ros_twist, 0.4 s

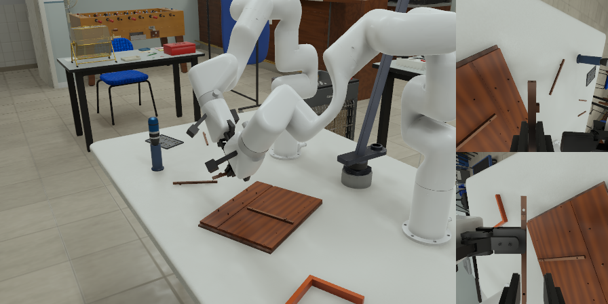R 461 -39 210, 0 71 -70, 0 -70 -71, 24. L 497 32 187, -1 -69 -72, 6 -72 69, 7. Camera 1018 978 688, -44 -81 -39, -88 48 -3

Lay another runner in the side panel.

right_twist: {linear: {x: 0.000, y: 0.000, z: 0.000}, angular: {x: 0.00, y: 0.00, z: 0.00}}
right_gripper: {position: 0.024}
left_twist: {linear: {x: 0.010, y: -0.031, z: -0.002}, angular: {x: -0.04, y: -0.09, z: -0.10}}
left_gripper: {position: 0.000}
